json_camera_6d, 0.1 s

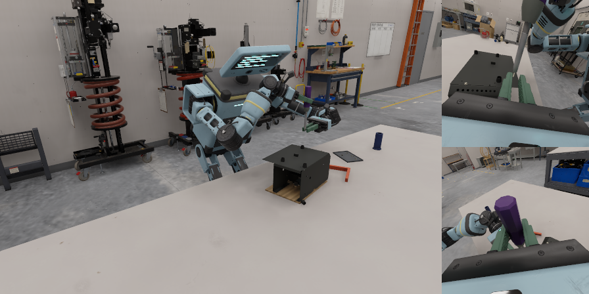R 415 -220 1279, 94 33 8, -4 35 -94, 28. L 424 -87 1342, -81 35 -47, -57 -27 78, 14. Base. Camera 624, -4 -94 -35
{"right": {"position": [0.415, -0.220, 1.279], "rotation": [0.342, -0.877, -0.339, -0.040, 0.347, -0.937], "gripper": 0.028}, "left": {"position": [0.424, -0.087, 1.342], "rotation": [-0.147, -0.895, -0.421, -0.568, -0.272, 0.776], "gripper": 0.014}, "base": [0.000, 0.000, 0.000]}

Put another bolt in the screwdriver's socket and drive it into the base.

{"right": {"position": [0.413, -0.203, 1.262], "rotation": [0.341, -0.876, -0.341, -0.041, 0.349, -0.936], "gripper": 0.000}, "left": {"position": [0.424, -0.087, 1.342], "rotation": [-0.146, -0.896, -0.420, -0.568, -0.272, 0.777], "gripper": 0.014}, "base": [0.000, 0.000, 0.000]}
